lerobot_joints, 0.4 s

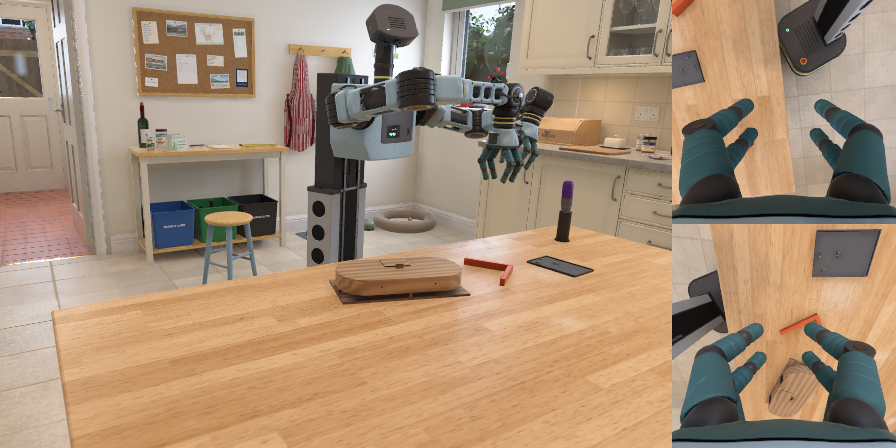R joints 103 19 -96 90 102 -88 88, 466 -11 1006, 0 -1 -100, 95 -30 1, 42, tips 19 -29 131, 19 29 131, -19 29 131, -19 -29 131. L joints 53 67 -37 107 102 -108 9, 407 303 1010, -17 -30 -94, -87 50 0, 62, tips 18 39 131, 19 -39 131, -19 -39 131, -19 39 131. Torso joints 687. Base. Camera 963 -1456 1228, -57 78 -25, 80 60 2
{"right_j1.pos": 102.8, "right_j2.pos": 19.3, "right_j3.pos": -96.1, "right_j4.pos": 90.4, "right_j5.pos": 101.8, "right_j6.pos": -87.8, "right_j7.pos": 88.0, "right_grip.pos": 37, "right_thumb_x.pos": 18.5, "right_thumb_y.pos": -28.9, "right_thumb_z.pos": 131.2, "right_index_x.pos": 18.6, "right_index_y.pos": 29.1, "right_index_z.pos": 131.4, "right_middle_x.pos": -18.6, "right_middle_y.pos": 29.0, "right_middle_z.pos": 131.4, "right_ring_x.pos": -18.6, "right_ring_y.pos": -28.9, "right_ring_z.pos": 131.2, "left_j1.pos": 52.9, "left_j2.pos": 67.5, "left_j3.pos": -37.4, "left_j4.pos": 106.8, "left_j5.pos": 102.4, "left_j6.pos": -108.5, "left_j7.pos": 8.7, "left_grip.pos": 56, "left_thumb_x.pos": 18.4, "left_thumb_y.pos": 39.4, "left_thumb_z.pos": 131.0, "left_index_x.pos": 18.6, "left_index_y.pos": -39.3, "left_index_z.pos": 131.0, "left_middle_x.pos": -18.6, "left_middle_y.pos": -38.8, "left_middle_z.pos": 130.8, "left_ring_x.pos": -18.6, "left_ring_y.pos": 38.8, "left_ring_z.pos": 130.7, "t1.pos": 687.2, "forward.pos": 0.0, "left.pos": 0.0, "turn_left.pos": 0.0}

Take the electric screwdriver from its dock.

{"right_j1.pos": 102.6, "right_j2.pos": 17.5, "right_j3.pos": -96.2, "right_j4.pos": 88.2, "right_j5.pos": 101.8, "right_j6.pos": -88.1, "right_j7.pos": 87.6, "right_grip.pos": 37, "right_thumb_x.pos": 18.5, "right_thumb_y.pos": -28.8, "right_thumb_z.pos": 131.1, "right_index_x.pos": 18.6, "right_index_y.pos": 29.1, "right_index_z.pos": 131.3, "right_middle_x.pos": -18.6, "right_middle_y.pos": 29.1, "right_middle_z.pos": 131.3, "right_ring_x.pos": -18.6, "right_ring_y.pos": -28.9, "right_ring_z.pos": 131.1, "left_j1.pos": 52.5, "left_j2.pos": 67.7, "left_j3.pos": -37.5, "left_j4.pos": 105.2, "left_j5.pos": 102.2, "left_j6.pos": -108.4, "left_j7.pos": 6.8, "left_grip.pos": 56, "left_thumb_x.pos": 18.4, "left_thumb_y.pos": 39.2, "left_thumb_z.pos": 131.0, "left_index_x.pos": 18.6, "left_index_y.pos": -39.6, "left_index_z.pos": 131.0, "left_middle_x.pos": -18.6, "left_middle_y.pos": -38.5, "left_middle_z.pos": 130.8, "left_ring_x.pos": -18.6, "left_ring_y.pos": 39.0, "left_ring_z.pos": 130.7, "t1.pos": 687.2, "forward.pos": 18.2, "left.pos": 38.8, "turn_left.pos": 5.3}
